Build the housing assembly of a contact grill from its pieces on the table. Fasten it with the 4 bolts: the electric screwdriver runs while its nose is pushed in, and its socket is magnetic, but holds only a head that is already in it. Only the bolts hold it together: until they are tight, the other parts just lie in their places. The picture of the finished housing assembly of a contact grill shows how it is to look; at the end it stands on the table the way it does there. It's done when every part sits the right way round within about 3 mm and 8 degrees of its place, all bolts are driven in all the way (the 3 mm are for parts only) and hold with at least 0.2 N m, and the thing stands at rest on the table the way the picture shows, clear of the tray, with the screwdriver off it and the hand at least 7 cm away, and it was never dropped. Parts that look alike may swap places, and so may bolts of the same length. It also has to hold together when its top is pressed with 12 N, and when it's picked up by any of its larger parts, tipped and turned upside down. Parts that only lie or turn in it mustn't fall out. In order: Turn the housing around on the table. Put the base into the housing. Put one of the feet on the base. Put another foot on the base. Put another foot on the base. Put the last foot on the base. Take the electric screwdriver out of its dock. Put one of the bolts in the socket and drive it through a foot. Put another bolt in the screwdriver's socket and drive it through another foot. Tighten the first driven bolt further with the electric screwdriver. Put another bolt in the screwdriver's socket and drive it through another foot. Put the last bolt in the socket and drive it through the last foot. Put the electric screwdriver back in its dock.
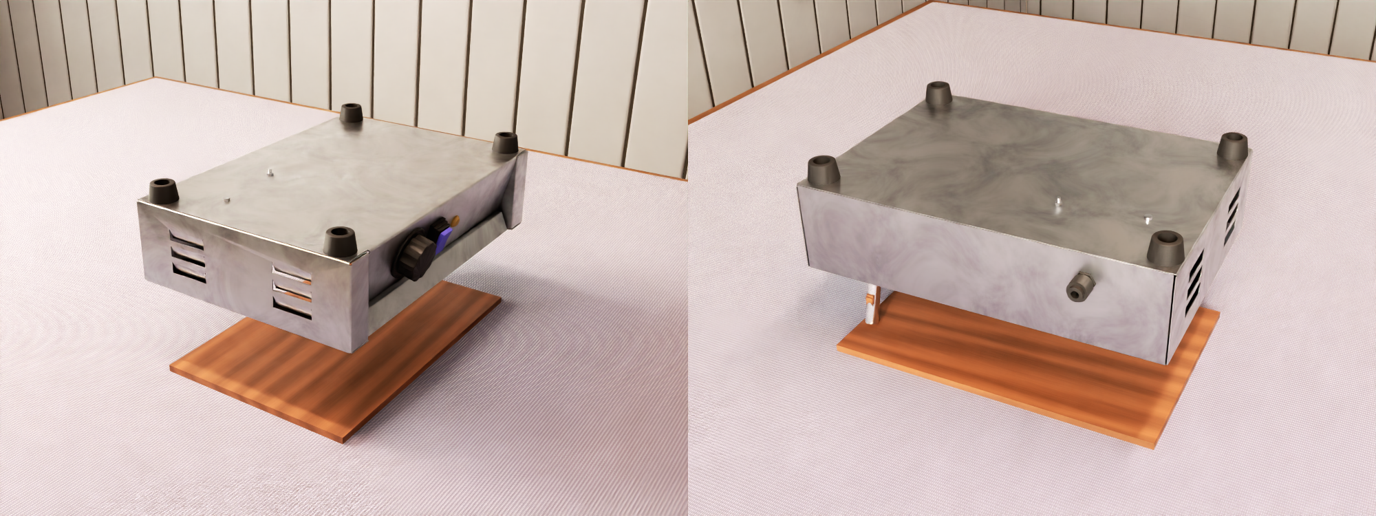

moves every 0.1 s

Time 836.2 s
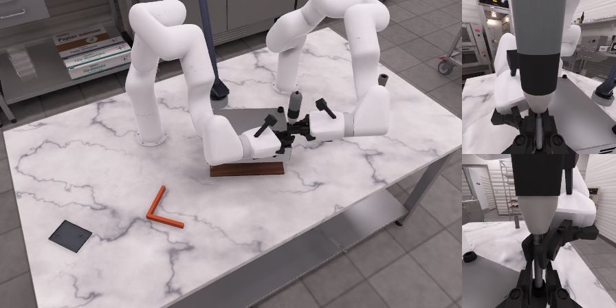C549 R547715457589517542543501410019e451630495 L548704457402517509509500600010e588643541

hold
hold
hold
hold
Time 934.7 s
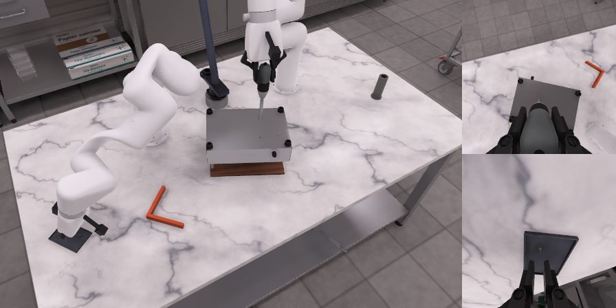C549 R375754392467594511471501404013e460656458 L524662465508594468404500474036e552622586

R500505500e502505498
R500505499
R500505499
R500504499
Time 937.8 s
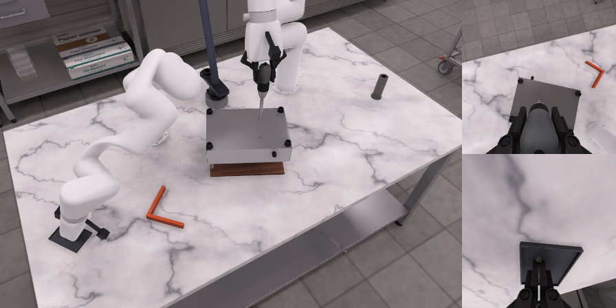C549 R375758391467594510471500404002e460658455 L524662465508594468404500474036e552622586

hold
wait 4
Re467467504
hold
hold
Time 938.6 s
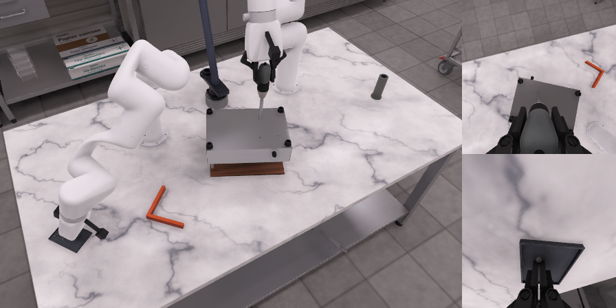C549 R374758391466594511470500405002e452650456 L524662465508594467404500474036e552622586

R505502499
hold
hold
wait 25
R502499501500499499500
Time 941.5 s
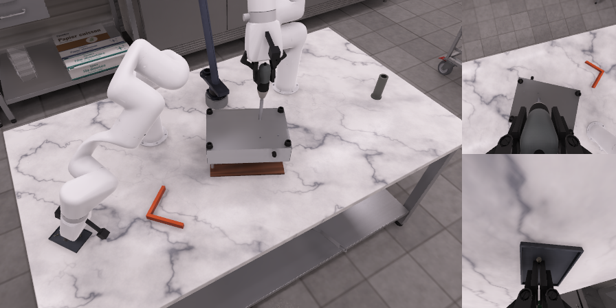C549 R375758391467594510471500404002e452650456 L524662465508594468404500474036e552622586

R505494502500498497500
R510483504499496495500
R515472507498494493500
R523466511497492490500
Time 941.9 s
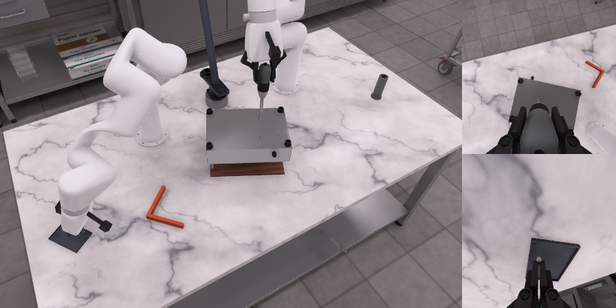C549 R379752393473596507477500403002e449642463 L524662465508594468404500474036e552622585

R529464513498491489500e485466544
R533465513499490488500
R539466514499490488500e481474547
R538470516500491488500e488483542
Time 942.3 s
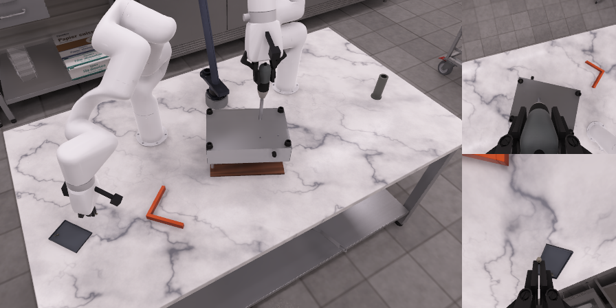C549 R391738398487599500490499401002e441628484 L524662465509594468404500474036e552622585

R541473518501491488500
R541474519501491488500
R542475519501490488500
R544476519502490487500
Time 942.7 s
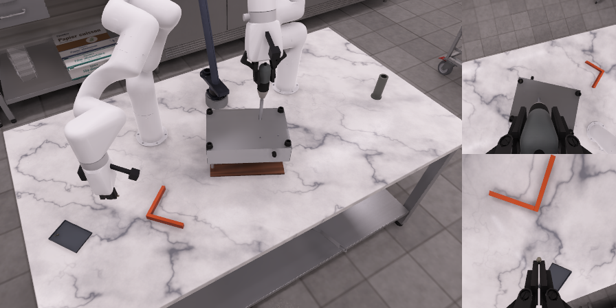C549 R411725407505600500505499400002e446627499 L524662465508594468404500474036e552622585

R546478519502491487500
R548479519502491488500
R546480518502491489500
R546482519503491488500
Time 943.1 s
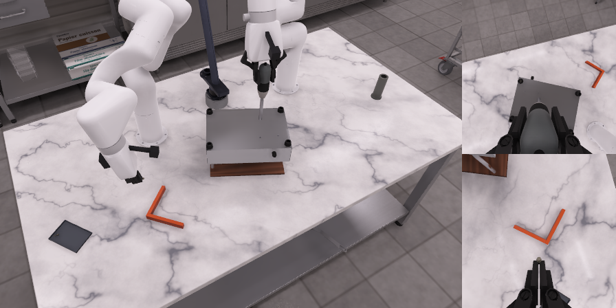C549 R428718414520598503517500401002e451630510 L524662465508594468404500474036e552622585

R547483520503490488500
R549485522503490488500
R549487522503491489500
R549489522504491489500e495500514
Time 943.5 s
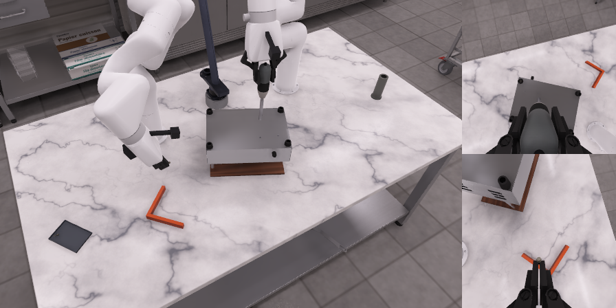C549 R448711424534593511530500405002e453632519 L524662465508594468404500474036e552622585

R548489520504490489500
R548490521505490489500
R549491522505491489500
R548494522505491489500
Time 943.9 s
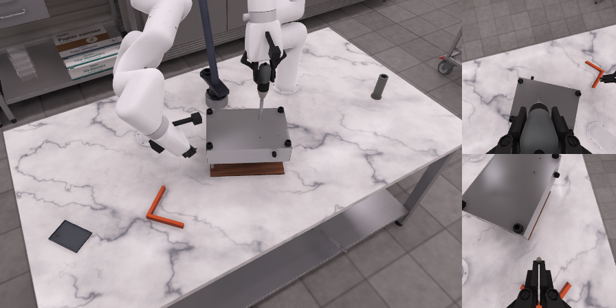C549 R470707434547585524545501410002e450632523 L524662465508594468404500474036e552622586

R549495523505490489500
R548496523506490490500e489494498
R548499523506491490500
R546502523507491490500
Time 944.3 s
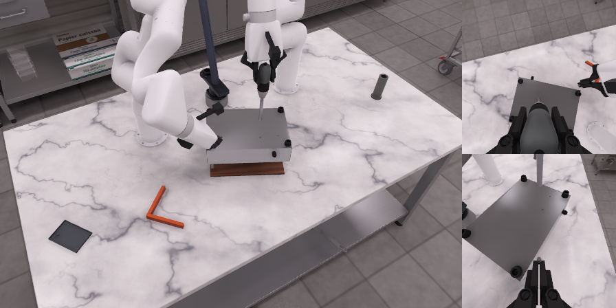C549 R488706443553576537556501417002e446630522 L524662465508594468404500474036e552622586

R547505525507490490500
R542508524507491490500e485491479
R539512524507492491500
R534513520506493492500
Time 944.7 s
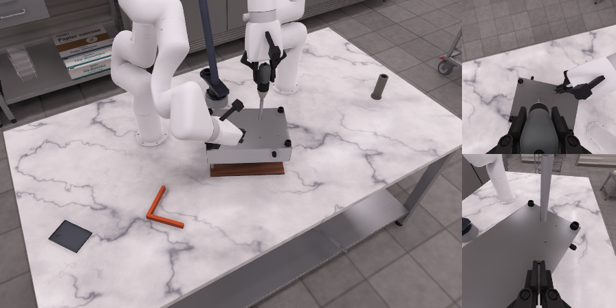C549 R509709455557562554568501427002e440626512 L524662465508594467404500474036e552622586

R529513518506493493500e465490450
R521511514505494495500e439495429
R517508510503496496500e439506429
R514507506501497497500
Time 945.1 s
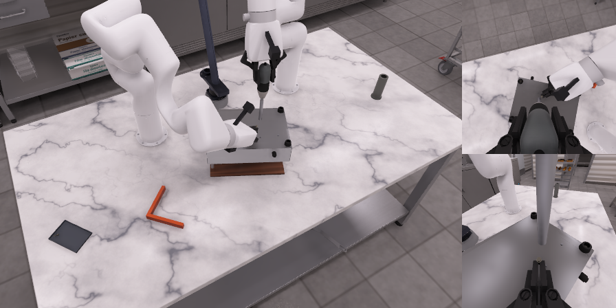C549 R519714463556551565575501434002e419625484 L524662465508594467404500474036e552622586

R510505505501498498500
R505503502
hold
hold
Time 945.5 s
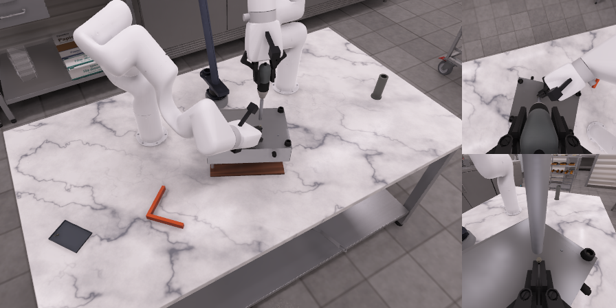C549 R522715464556550567577500436002e416627478 L524662465508594468404500474036e552622586

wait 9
R500500500
hold
hold
hold
hold
R500499500
R500497500
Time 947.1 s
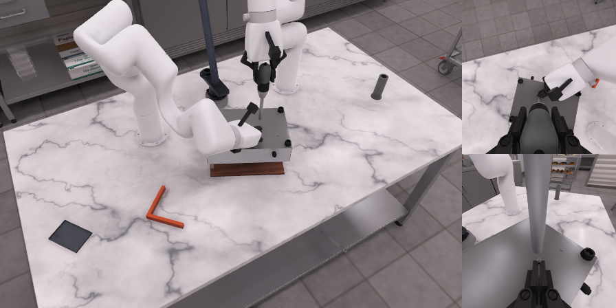C549 R522715464556550566577500436002e416627478 L524662465508594468404500474036e552622586

R499495499
R499495499
R499495498
R499495499
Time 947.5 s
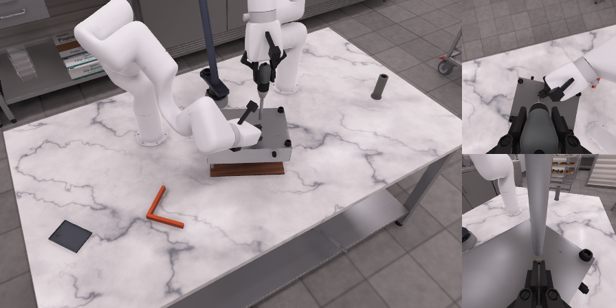C549 R521713463556550566576500436002e417626480 L524662465508594468404500474036e552622586

R499495498
R499495500
R499494499
R500494499
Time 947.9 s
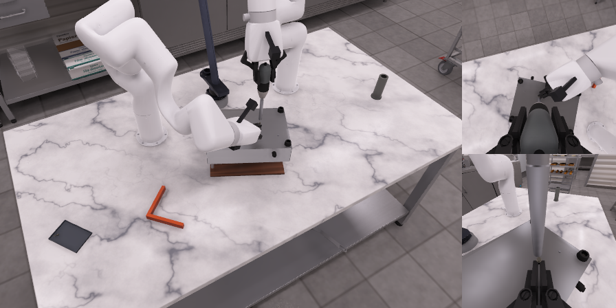C549 R521711463556550566577500436002e417625482 L524662465508594468404500474036e552622586

R501494500
R500494499
R500495501e504498505
R500497500
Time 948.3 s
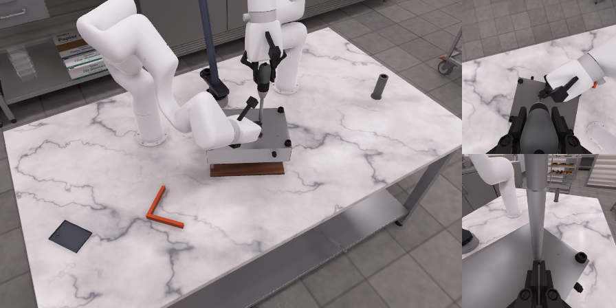C549 R521709463556550566577500436002e418624484 L524662465508594468404500474036e552622586

hold
R500499499
R500498500
hold
